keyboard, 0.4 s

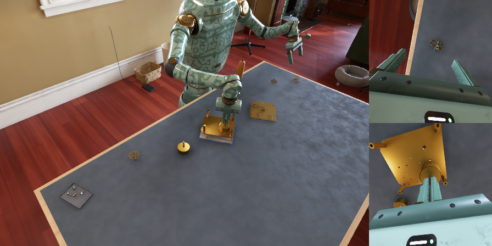R 202 750 834, 0 100 0, 97 0 -23, 5. L 737 710 1409, 36 91 -20, -72 14 -68, 110. Base. Camera 866, 0 68 74, 100 0 0

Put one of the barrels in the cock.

R> f3 x5
